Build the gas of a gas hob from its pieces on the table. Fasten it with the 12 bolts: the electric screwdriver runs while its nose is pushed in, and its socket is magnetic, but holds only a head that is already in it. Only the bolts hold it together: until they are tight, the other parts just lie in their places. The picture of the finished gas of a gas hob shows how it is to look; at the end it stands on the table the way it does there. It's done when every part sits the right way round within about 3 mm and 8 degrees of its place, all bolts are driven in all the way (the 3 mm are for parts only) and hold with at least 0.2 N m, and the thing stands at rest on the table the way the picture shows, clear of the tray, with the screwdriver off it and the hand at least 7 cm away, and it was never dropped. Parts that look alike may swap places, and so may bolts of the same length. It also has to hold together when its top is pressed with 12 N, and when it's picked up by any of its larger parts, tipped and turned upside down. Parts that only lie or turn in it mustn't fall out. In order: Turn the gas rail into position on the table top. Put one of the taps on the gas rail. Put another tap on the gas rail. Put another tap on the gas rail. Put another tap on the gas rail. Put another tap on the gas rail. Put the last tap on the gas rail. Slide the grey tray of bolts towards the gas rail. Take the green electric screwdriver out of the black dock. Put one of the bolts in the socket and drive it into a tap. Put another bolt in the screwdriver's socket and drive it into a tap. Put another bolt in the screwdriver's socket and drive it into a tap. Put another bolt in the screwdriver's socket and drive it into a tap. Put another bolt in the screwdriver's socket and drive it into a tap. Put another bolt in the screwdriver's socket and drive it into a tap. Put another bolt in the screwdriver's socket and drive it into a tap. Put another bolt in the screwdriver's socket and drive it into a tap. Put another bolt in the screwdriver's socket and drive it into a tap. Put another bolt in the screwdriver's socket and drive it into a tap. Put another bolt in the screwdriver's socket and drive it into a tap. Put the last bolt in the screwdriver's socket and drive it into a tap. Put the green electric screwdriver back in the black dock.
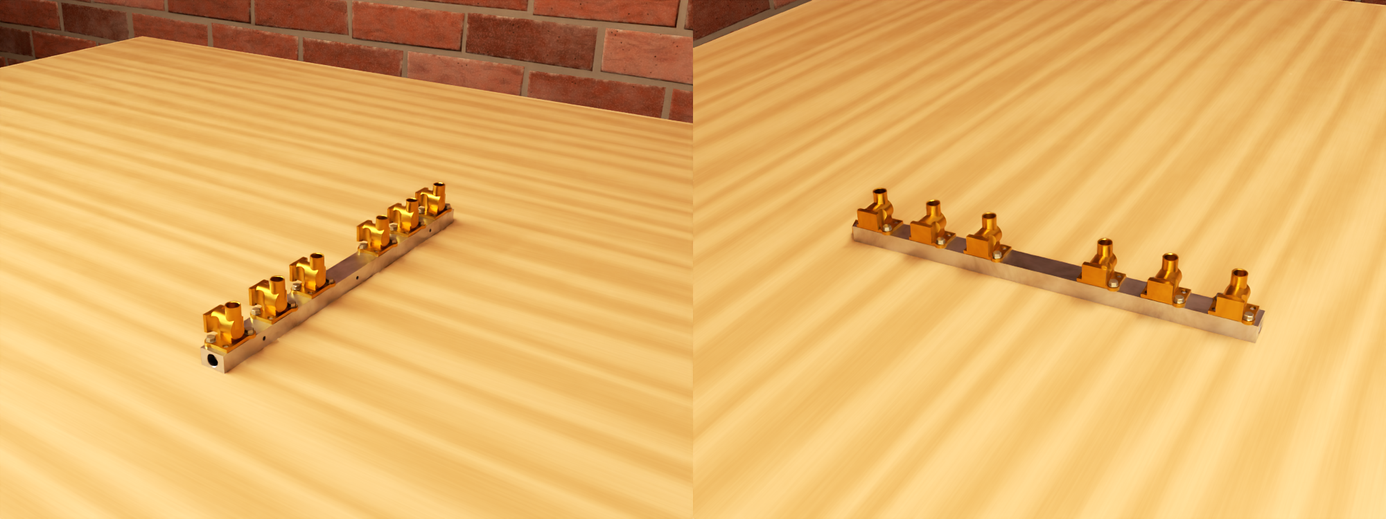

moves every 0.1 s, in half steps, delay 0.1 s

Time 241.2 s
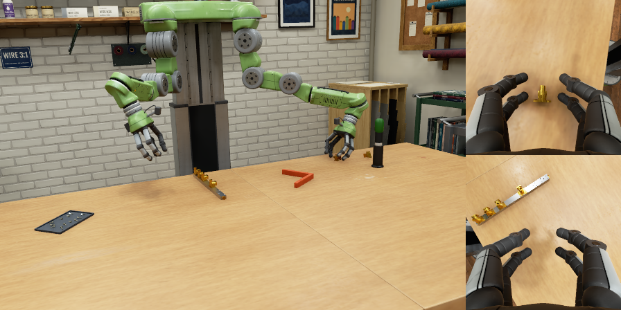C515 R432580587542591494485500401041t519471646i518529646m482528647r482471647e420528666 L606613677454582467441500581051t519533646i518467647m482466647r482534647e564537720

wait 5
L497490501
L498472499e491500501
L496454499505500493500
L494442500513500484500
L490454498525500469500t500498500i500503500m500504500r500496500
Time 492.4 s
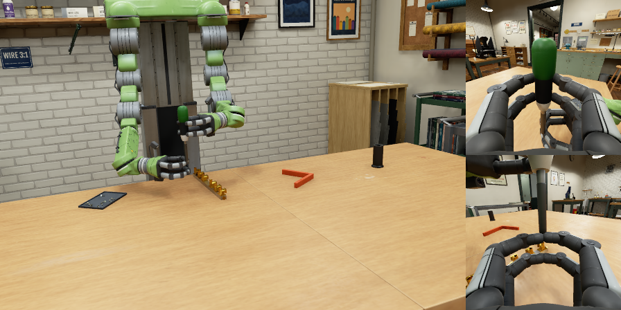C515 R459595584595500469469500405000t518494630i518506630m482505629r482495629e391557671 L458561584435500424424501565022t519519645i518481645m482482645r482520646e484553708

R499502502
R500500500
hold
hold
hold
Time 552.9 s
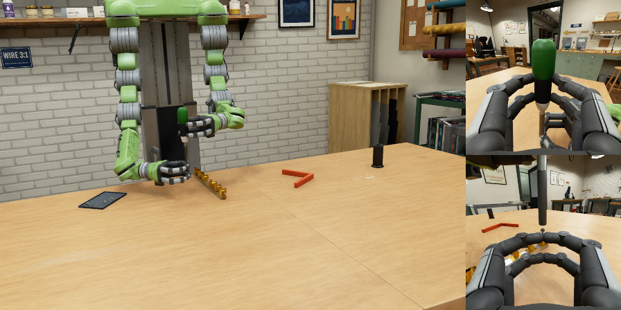C515 R459599585595500468468499405000t518493630i518506630m482506630r482494630e391558670 L458562586435500424424500565022t519518645i518480645m482480645r482518645e484553709

R499490502 Li499544474m499543475r499456470
R501490503 Li499544474m499543475r499456470
R502490501 Li499544474m499543475r499456470
Li499544473m499543474r499456470
Li499544473m499543474r499456470
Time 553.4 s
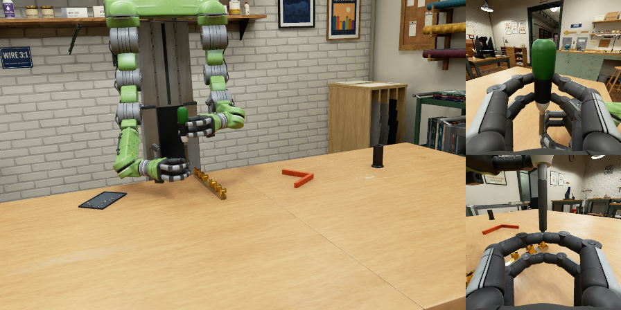C515 R459597585595500468468500405000t518493630i518506630m482506630r482494630e391558672 L458561586435500424424500565022t519518645i518480645m482480645r482518645e484553709

R500498504 Li499544473m499543474r499456470
R500498506 Li499544474m499543475r499456470
R498498506 Li499544473m499543475r499456470
Li499544473m499543475r499456470
R500498500t500505497i500495498m500491496r500509496 Li499544473m499543474r499456470
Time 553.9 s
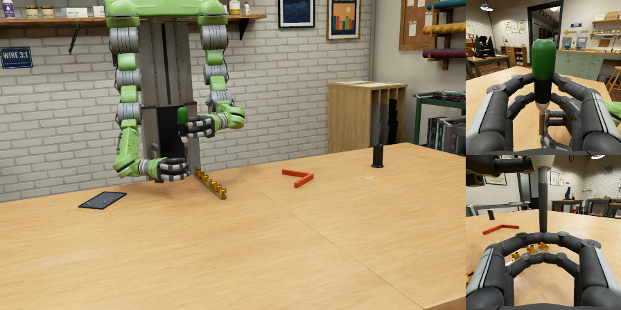C515 R459596586595500468468500405000t518493630i518505628m482506630r482494630e390558672 L458562586435500424424500565022t519518645i518480645m482480645r482518645e484553709

R501500498r500509495 Li499544473m499543474r499456470
R502500501 Li499544473m499543474r499456470
Ri500494497m500491495 Li499544473m499543474r499456470
Li499544473m499543474r499456470
Li499544473m499543474r499456470
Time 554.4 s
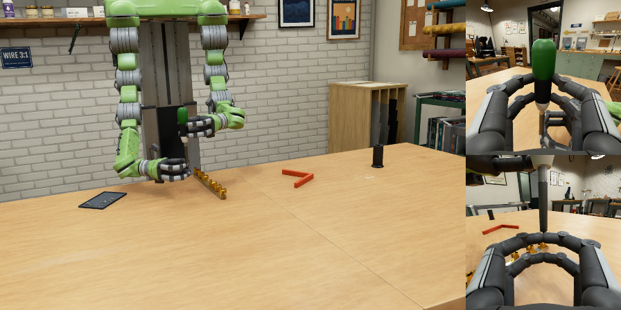C515 R459597585595500468468499405000t518494630i518505629m482506631r482494631e391558672 L458562586435500424424500565022t519518645i518480645m482480645r482518645e484553709

Li499544473m499543474r499456470
Li499544473m499543474r499456470
Rt500503498i500495498m500492496r500508496 Li499544473m499543474r499456470
Rt500502499i500497499m500494497r500507497 Li499544473m499543474r499456470
Li499544473m499543474r499456470
Rt500503498i500496498m500493496r500508496 Li499544473m499543474r499456470
Rt500504498i500495497m500492495r500509495 Li499544473m499543474r499456470
Rt500504497i500494496m500491494r500510494 Li499544473m499543474r499456470
Rt500503498i500496498m500492496r500508496 Li499544473m499543474r499456470
Ri500497499m500494497r500507497 Li499544473m499543474r499456470
Ri500497498r500507496 Li499544473m499543474r499456470
Ri500496498m500492496 Li499544473m499543474r499456470
Rt500504498i500495497m500491495r500509495 Li499544473m499543474r499456470
Ri500494497 Li499544473m499543474r499456470
Rt500502498i500497498m500493496r500507496 Li499544473m499543474r499456470
Li499544473m499543474r499456470
Li499544473m499543474r499456470
Rt500503498i500496498r500508495 Li499544473m499543474r499456470
Rt500504498i500495498m500491495r500509495 Li499544473m499543474r499456470
Rt500505498i500494497r500509494 Li499544473m499543474r499456470
Rm500490494r500510494 Li499544473m499543474r499456470
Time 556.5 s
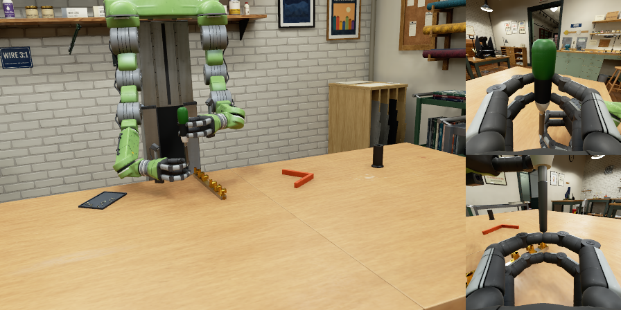C515 R459597585595500468468499405000t518494629i518505629m482506631r482495631e391558672 L458562586435500424424500565022t519518645i518480645m482480645r482518645e484553709

Rt500503499i500497498m500493496r500507496 Li499544473m499543474r499456470
Li499544473m499543474r499456470
Li499544473m499543474r499456470
Li499544473m499543474r499456470
Li499544473m499543474r499456470
Li499544473m499543474r499456470
Li499544473m499543474r499456470
Li499544473m499543474r499456470
Li499544473m499543474r499456470
Li499544473m499543474r499456470
Li499544473m499543474r499456470
Li499544473m499543474r499456470
Li499544473m499543474r499456470
Li499544473m499543474r499456470
Li499544473m499543474r499456470
Li499544473m499543474r499456470
Li499544473m499543474r499456470
Li499544473m499543474r499456470
Li499544473m499543474r499456470
Li499544473m499543474r499456470
Li499544473m499543474r499456470
Li499544473m499543474r499456470
Li499544473m499543474r499456470
Li499544473m499543474r499456470
Li499544473m499543474r499456470
Li499544473m499543474r499456470
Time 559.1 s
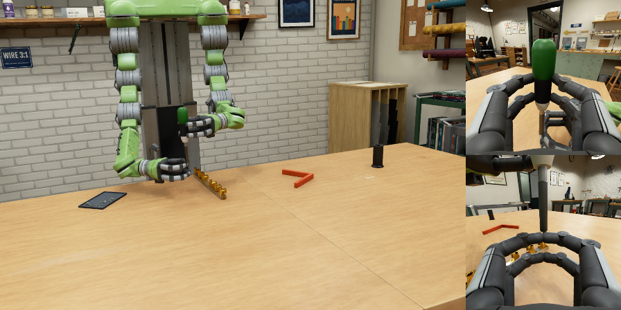C515 R459597585595500468468499405000t518494630i518505629m482506631r482495631e391558672 L458562586435500424424500565022t519518645i518480645m482480645r482518645e484553709

Li499544473m499543474r499456470
Li499544473m499543474r499456470
Li499544473m499543474r499456470
Li499544472m499543474r499456470
Li499544472m499543474r499456470
Li499544473m499543474r499456470
Li499544473m499543474r499456470
Li499544472m499543474r499456470
Li499544472m499543474r499456470
Li499544472m499543474r499456470
Li499544472m499543474r499456470
Li499544472m499543474r499456470
Li499544472m499543474r499456470
Li499544472m499543474r499456470
Li499544472m499543474r499456470
Li499544472m499543474r499456470
Li499544472m499543474r499456470
Li499544472m499543474r499456470
Li499544472m499543474r499456470
Li499544472m499543474r499456470
Li499544472m499543474r499456470
Li499544472m499543474r499456470
Li499544472m499543474r499456470
Li499544472m499543474r499456470
Li499544472m499543474r499456470
Li499544472m499543474r499456470
Li499544472m499543474r499456470
Li499544472m499543474r499456470
Li499544472m499543474r499456470
Li499544472m499543474r499456470
Li499544472m499543474r499456470
Li499544472m499543474r499456470
Li499544472m499543474r499456470
Li499544472m499543474r499456470
Li499544472m499543474r499456470
Li499544472m499543474r499456470
Li499544472m499543474r499456470
Li499544472m499543474r499456470
Li499544472m499543474r499456470
Li499544472m499543474r499456470
Li499544472m499543474r499456470
Li499544472m499543474r499456470
Li499544472m499543474r499456470
Li499544472m499543474r499456470
Li499544472m499543474r499456470
Li499544472m499543474r499456470
Li499544472m499543474r499456470
Li499544472m499543474r499456470
Li499544472m499543474r499456470
Li499544472m499543474r499456470
Li499544472m499543474r499456470
Li499544472m499543474r499456470
Li499544472m499543474r499456470
Li499544472m499543474r499456470
Li499544472m499543474r499456470
Li499544472m499543474r499456470
Li499544472m499543474r499456470
Li499544472m499543474r499456470
Li499544472m499543474r499456470
Li499544472m499543474r499456470
Li499544472m499543474r499456470
Li499544472m499543474r499456470
Li499544472m499543474r499456470
Li499544472m499543474r499456470
Li499544472m499543474r499456470
Li499544472m499543474r499456470
Li499544472m499543474r499456470
Li499544472m499543474r499456470
Li499544472m499543474r499456470
Li499544472m499543474r499456470
Li499544472m499543474r499456470
Li499544472m499543474r499456470
Li499544472m499543474r499456470
Li499544472m499543474r499456470
Li499544472m499543474r499456470
Li499544472m499543474r499456470
Li499544472m499543474r499456470
Li499544472m499543474r499456470
Li499544472m499543474r499456470
Li499544472m499543474r499456470
Li499544472m499543474r499456470
Li499544472m499543474r499456470
Li499544472m499543474r499456470
Li499544472m499543474r499456470
Rt500500499i500499499m500496497r500504497 Li499544472m499543474r499456470
Rt500495500i500505501m500503499r500497499 Li499544472m499543474r499456470
Rt500490501i500510501m500509499r500491499 Li499544472m499543474r499456470
Rt500491501i500510502m500509500r500490500 Li499544472m499543474r499456470
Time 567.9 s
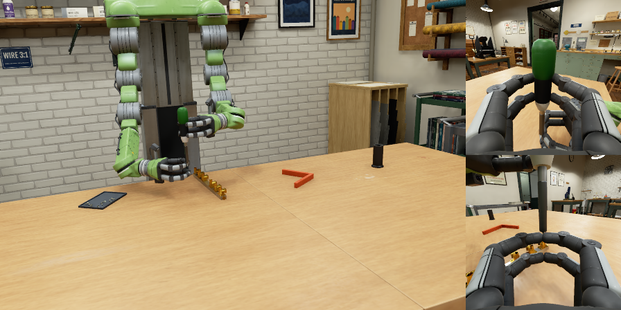C515 R459597585595500468468499405000t518492630i518507629m482507630r482493631e391558672 L458562586435500424424500565022t519518645i518480645m482480645r482518645e484553709

Li499544472m499543474r499456470
Li499544472m499543475r499456470
Li499544472m499543475r499456470
Li499544472m499543475r499456470
R496508505t500495500i500506500m500506500r500495500 Li499544472m499543474r499456470
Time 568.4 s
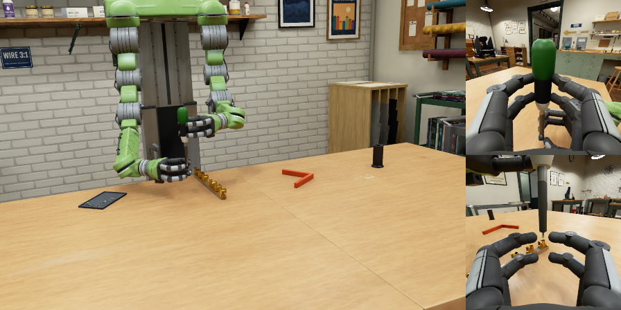C515 R459597585595500468468499405015t518484631i518515631m482515631r482484631e391558672 L458562586435500424424500565022t519518645i518480645m482480645r482518645e484553709

R491518507t500500499i500501500m500501500r500499500 Li499544472m499543474r499456470
R488522508t500495500i500506500m500506500r500495500 Li499544472m499543475r499456470
R489518506t500491501i500509500m500509500r500491500 Li499544472m499543475r499456470
R492512503i500510500m500510500 Li499544472m499543475r499456470
Lt500469483i499544472m499543475r499456470
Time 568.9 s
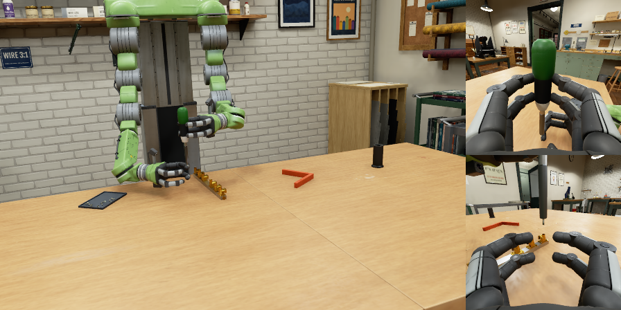C515 R457601586595500468468500405031t518476631i518523631m482523631r482477631e390558670 L458562586435500424424500565022t519518645i518480645m482480645r482518645e484553709

Rt500498500 Li499544472m499543475r499456470
Rt500499499 Li499544472m499543475r499456470
Li499544472m499543475r499456470
Li499544472m499543475r499456470
Li499544472m499543475r499456470
Li499544472m499543475r499456470
Li499544472m499543475r499456470
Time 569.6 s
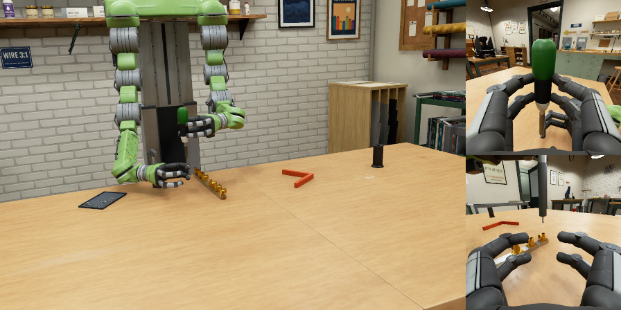C515 R457602586595500468468499405040t518472631i518528631m482528631r482473631e390558670 L458562586435500424424500565022t519518645i518480645m482480645r482518645e484553709

Li499544472m499543475r499456470
Li499544472m499543475r499456470
Li499544472m499543475r499456470
Li499544472m499543475r499456470
Li499544472m499543475r499456470
Li499544472m499543475r499456470
Li499544472m499543475r499456470
Li499544472m499543475r499456470
Li499544472m499543475r499456470
Li499544472m499543475r499456470
Li499544472m499543475r499456470
Li499544472m499543475r499456470
Li499544472m499543475r499456471
Li499544472m499543475r499456471
Li499544472m499543475r499456470
Li499544472m499543475r499456470
Li499544472m499543475r499456470
Li499544472m499543475r499456471
Li499544472m499543475r499456471
Li499544472m499543475r499456471
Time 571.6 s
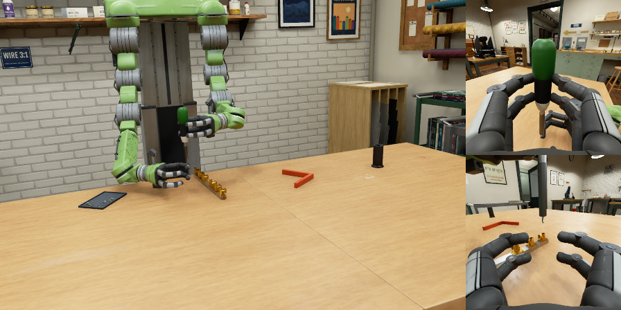C515 R457602586595500468468499405040t518472631i518528631m482528631r482473631e390558670 L458562586435500424424500565022t519518645i518480645m482480645r482518645e484553709

Li499544472m499543475r499456470
Li499544472m499543475r499456470
Li499544472m499543475r499456471
Li499544472m499543475r499456471
Li499544472m499543475r499456471
Li499544472m499543475r499456470
Li499544472m499543475r499456470
Li499544472m499543475r499456471
Li499544472m499543475r499456471
Li499544472m499543475r499456471
Li499544472m499543475r499456471
Li499544472m499543475r499456471
Li499544472m499543475r499456471
Li499544472m499543475r499456471
Li499544472m499543475r499456471
Li499544472m499543475r499456470
Li499544472m499543475r499456470
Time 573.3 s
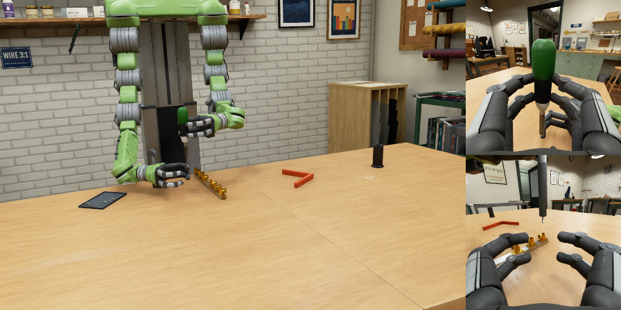C515 R457602586595500468468499405040t518472631i518528631m482528631r482473631e390558670 L458562586435500424424500565022t519518645i518480645m482480645r482518645e484553709

Li499544472m499543475r499456471
Li499544472m499543475r499456471
Li499544472m499543475r499456471
Li499544472m499543475r499456470
R494498504 L502498511499502502500i499544472m499543475r499456470
R484498507 L507500522501506503500i499544472m499543475r499456471
R477498510 L513504537503512503500i499544472m499543475r499456471
R474496511t500502500i500498500m500499500r500501500 L516508551504518501500i499544472m499543475r499456471
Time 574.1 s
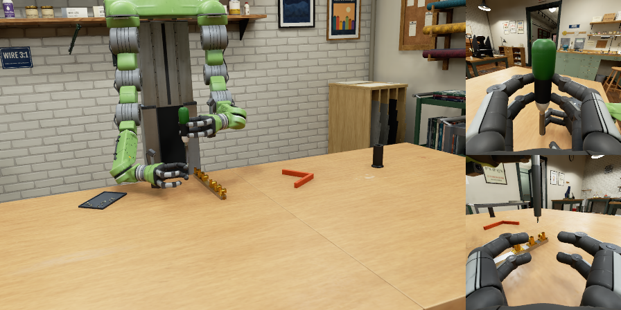C515 R454602587595500468468500405040t518472631i518528631m482528631r482473631e390558670 L459562588433499426426499567022t519518645i518480645m482480645r482518645e484553710

R470498510499498508500i500497499m500497499r500503499 L520512564503522503500i499544472m499543475r499456471
R467500502500498517500t500505499i500493498m500494498r500507498 L524512571505526504500i499544472m499543475r499456471e513494511
R453500494502496533500t500505498i500492497m500492497r500508497e487492516 L525514579505528504500i499544472m499543475r499456470
R432496488503496548500t500505498r500507497 L525514579505528504500i499544472m499543475r499456471
R413496486502496561500t500504499i500495499m500495499r500505499 L525516580507526505500i499544472m499543475r499456471
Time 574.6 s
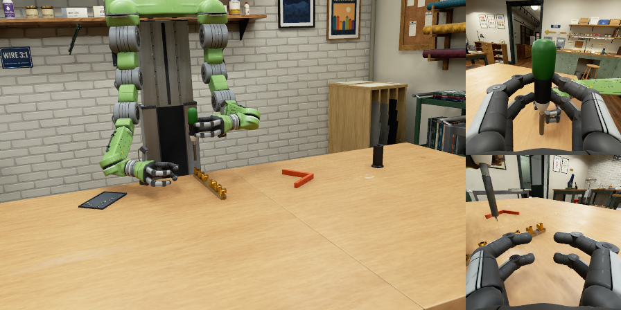C515 R444602587594516470471495405028t518477629i518521629m482522629r482479629e387557674 L464566607419500442442494581022t519518645i518480645m482480645r482518645e487553714

R405494485502494572500i500496499m500496499r500504499 L523512578505526504500i499544472m499543475r499456471
R400498482504492577500t500503500m500496500r500503500 L520522566505522504500i499544472m499543475r499456471
R396500475506490578500t500503500i500496500m500496500r500504500 L515532549503518503500i499544472m499543475r499456471
R398502471509488576500t500504500i500496500m500496500r500504500 L510542530502512501500i499544472m499543475r499456471
R397500473511486575500t500504499i500495499m500495499r500505499 L503546514i499544472m499543475r499456471
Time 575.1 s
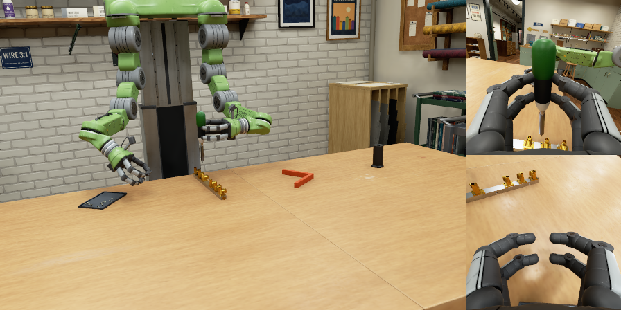C515 R418604582567570477485483403017t518482629i518516628m482516628r482485628e384553674 L469572623410500457457489590022t519518645i518480645m482480645r482518645e489554716

R397502477513484576500t500505499i500495499m500495499r500505499 L499538504i499544472m499543475r499456471
R398502480513482576500t500504499i500496499m500496499r500504499 L497526503500502500500i499544471m499543474r499456470
R406504483515482572500t500504500i500496500m500496500r500504500 L499514504i499544471m499543474r499456470
R413504486515482566500t500503500i500496500m500496500r500503500 Li499544472m499543475r499456471
R433514489513486554500t500503500r500504500 Li499544472m499543475r499456471
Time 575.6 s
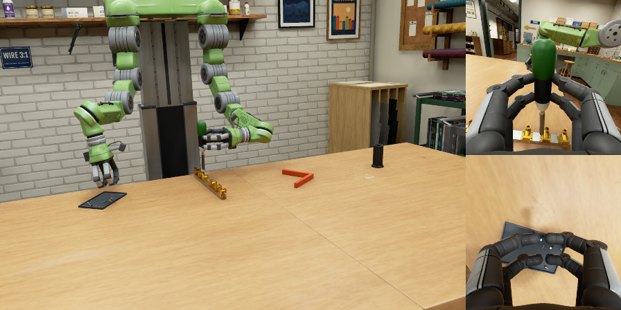C515 R387606576508600495509494401004t518489628i518509627m482509627r482492627e385543657 L469580624409500459459489591022t519518645i518480645m482480645r482518645e491555714

R456530491509490538500t500498503i500504504m500504504r500496504 Li499544472m499543475r499456471
R480538496505494521500m500504504 Li499544472m499543475r499456470
R496534499t500498502i500504503m500504503r500495503 Li499544472m499543475r499456470
R504522501 Li499544472m499543475r499456471
Li499544472m499543475r499456471
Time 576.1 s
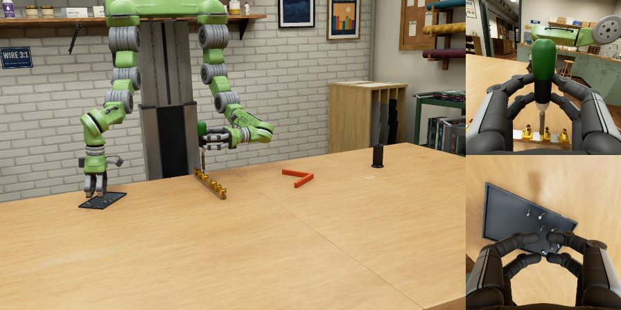C515 R381614574490600499514501401008t518488631i518512631m482512631r482488631e387543652 L469580624409500459459488591022t519518645i518480645m482480645r482518645e491555714

Li499544472m499543475r499456471
Li499544472m499543475r499456470
Li499544472m499543475r499456470
Li499544472m499543475r499456471
Li499544472m499543475r499456471
Li499544472m499543475r499456471
Li499544472m499543475r499456470
Li499544472m499543475r499456470
Li499544472m499543475r499456471
Li499544472m499543475r499456471
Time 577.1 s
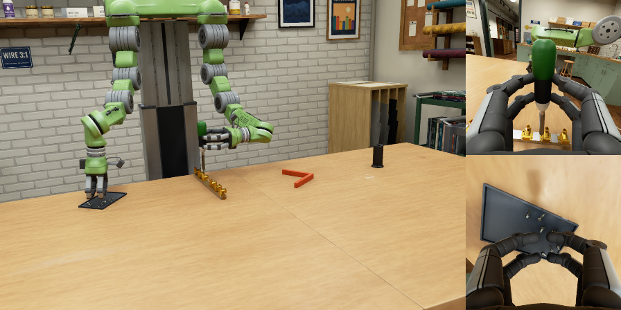C515 R381615574490600499515500401008t518488631i518512631m482512631r482488631e387543652 L469580624409500459459488591022t519518645i518480645m482480645r482518645e491555714

Li499544472m499543475r499456471
Li499544472m499543475r499456470
Li499544472m499543475r499456470
Li499544472m499543475r499456471
Li499544472m499543475r499456471
Li499544472m499543475r499456471
Li499544472m499543475r499456470
L497498501i499544472m499543475r499456470
L488502498i499544472m499543475r499456471
L481506493499500502500i499544472m499543475r499456471
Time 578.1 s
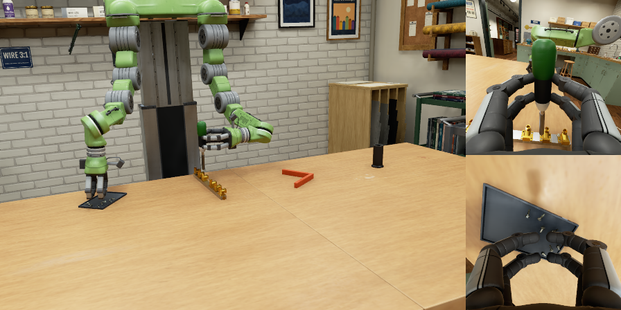C515 R381615574490599499515500401008t518488631i518512631m482512631r482488631e387543652 L469580624409500459459488591022t519518645i518480645m482480645r482518645e491555714

L481510495i499544472m499543475r499456471
L486514497i499544472m499543475r499456470
L494514500i499544472m499543475r499456470
L499510502i499544472m499543475r499456471
L500504504i499544472m499543475r499456471
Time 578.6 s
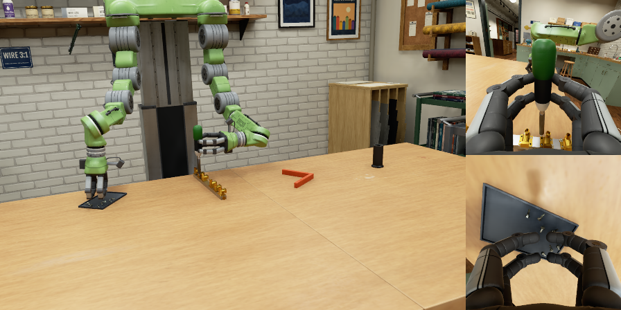C515 R381615574490600499515500401008t518488631i518512631m482512631r482488631e387543652 L465584622409499459459488591022t519518645i518480645m482480645r482518645e490556713

Li499544472m499543475r499456471
L499498502i499544472m499543475r499456470
Li499544472m499543475r499456470
Li499544472m499543474r499456470
Li499544472m499543475r499456471
Li499544472m499543475r499456471
Li499544472m499543475r499456470
Li499544472m499543475r499456470
Li499544472m499543474r499456470
Li499544472m499543475r499456471
Li499544472m499543475r499456471
Li499544472m499543475r499456470
Li499544472m499543474r499456470
Li499544472m499543474r499456470
Li499544472m499543475r499456471
Li499544472m499543475r499456471
Li499544472m499543475r499456470
Li499544472m499543474r499456470
Li499544472m499543474r499456470
L499502502i499544472m499543475r499456471
L500504500i499544472m499543475r499456471
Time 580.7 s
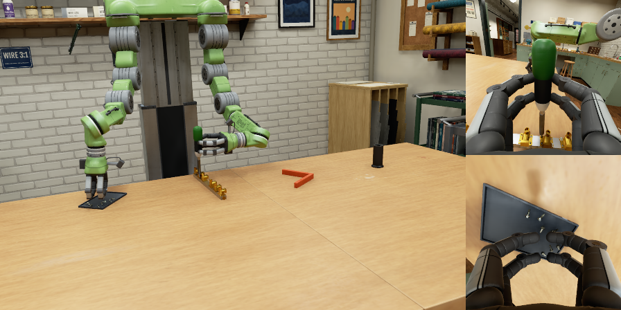C515 R381615574490600499515500401008t518488631i518512631m482512631r482488631e387543652 L465584622409499459459488591022t519518645i518480645m482480645r482518645e490556712

L501502498i499544472m499543475r499456470
Li499544472m499543474r499456470
L500500504i499544472m499543474r499456470
L499500508i499544472m499543475r499456471
L495500507i499544472m499543474r499456470
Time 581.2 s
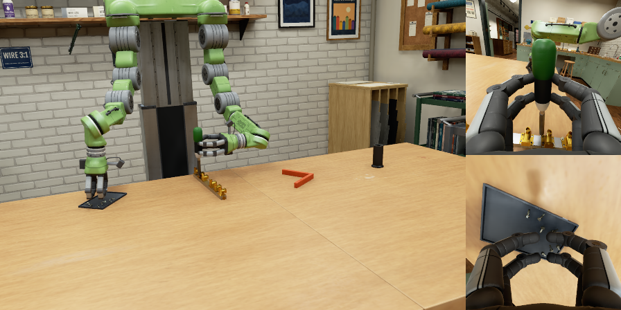C515 R381615574490600499515500401008t518488631i518512631m482512631r482488631e387543652 L465585622409499459459488591022t519518645i518480645m482480645r482518645e491556712

Li499544472m499543474r499457470
L499502502i499544472m499544474r499457470
L503502503i499544472m499543475r499457471
Li499544472m499543475r499456471
L501502503i499544471m499543474r499456470
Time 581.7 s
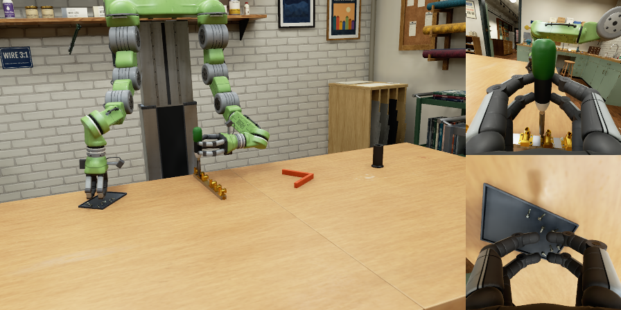C515 R381615574490600499515500401008t518488631i518512631m482512631r482488631e387543652 L465585622409499459459489591022t519518645i518480645m482480645r482518645e491556712

Li499544472m499543474r499456470
Li499544472m499543474r499456470
Li499544471m499543474r499456470
Li499544471m499543474r499456470
Li499544471m499543474r499456470
Li499544472m499543474r499456470
Li499544472m499543474r499456470
Li499544471m499543474r499456470
Li499544471m499543474r499456470
Li499544471m499543474r499456470
Li499544471m499543474r499456470
Li499544471m499543474r499456470
Li499544471m499543474r499456470
Li499544471m499543474r499456470
Li499544471m499543474r499456470
Li499544471m499543474r499456470
L499496504i499544471m499543474r499456470
L499492504i499544471m499543474r499456470
L501494503i499544472m499543474r499457471
Li499544472m499543474r499457471
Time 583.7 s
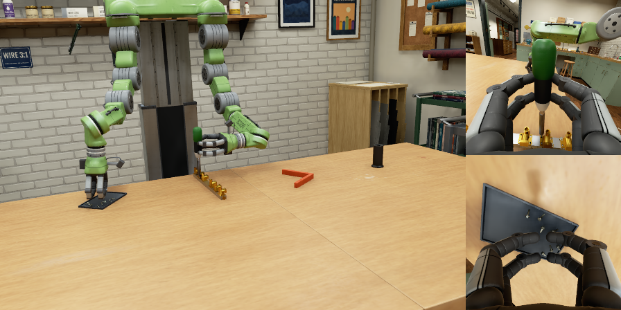C515 R381615574490600499515500401008t518488631i518512631m482512631r482488631e387543652 L465585622409499459459488591022t519518645i518480645m482480645r482518645e490556712

L501500503i499544471m499543474r499456470
L501500503i499544471m499543474r499456470
L502500501i499544471m499543474r499456470
Li499544472m499543474r499457471
L500500504501500498500i499544471m499543474r499456470
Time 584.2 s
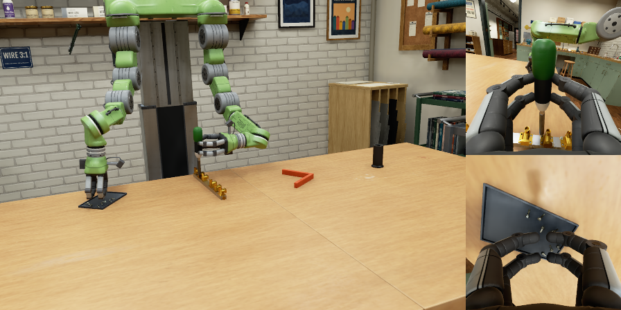C515 R381615574490600499515500401008t518488631i518512631m482512631r482488631e387543652 L465585622409499459459488591022t519518645i518480645m482480645r482518645e491556712

L500500506i499544471m499543474r499456470
L494500504i499544472m499543474r499457471
L493502502i499544472m499543474r499457471
L498502499i499544472m499543474r499457471
Li499544472m499543474r499457471
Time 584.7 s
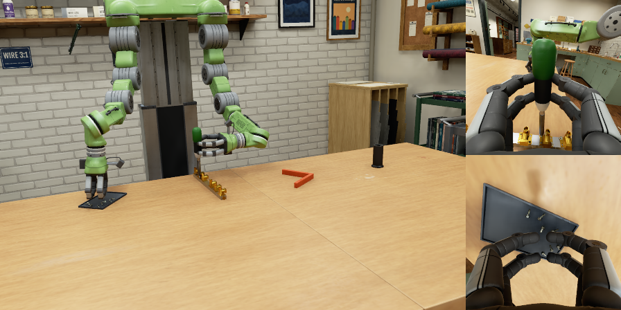C515 R381615574490600499515500401008t518488631i518512631m482512631r482488631e387543652 L464586623409500459459488591022t519518645i518480645m482480645r482518645e490556713

L502498501i499544472m499543475r499456471
Li499544471m499543474r499456470
Li499544471m499543474r499456470
Li499544471m499543474r499456470
Li499544472m499543475r499456471
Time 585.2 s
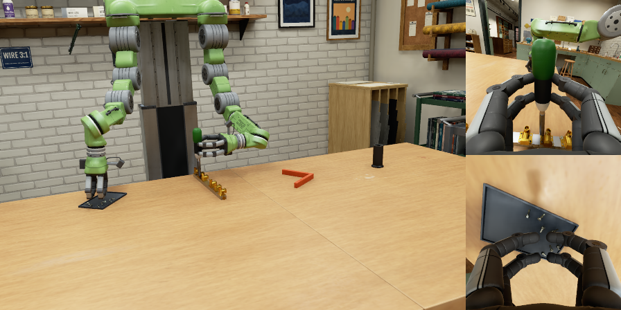C515 R381615574490600499515500401008t518488631i518512631m482512631r482488631e387543652 L465586622409500459459488590022t519518645i518480645m482480645r482518645e490556712

Li499544472m499543475r499456471
Li499544471m499543474r499456470
Li499544471m499543474r499456470
Li499544471m499543474r499456470
Li499544471m499543474r499456470
Li499544471m499543474r499456470
Li499544471m499543474r499456470
Li499544471m499543474r499456470
Li499544471m499543474r499456470
Li499544471m499543474r499456470
Li499544471m499543474r499456470
Li499544471m499543474r499456470
L500498504497500501500i499544471m499543474r499456470
L499498508494500500500i499544471m499543474
L497500514490500498500i499544471m499543474
L496500516487500495500i499544471m499543474
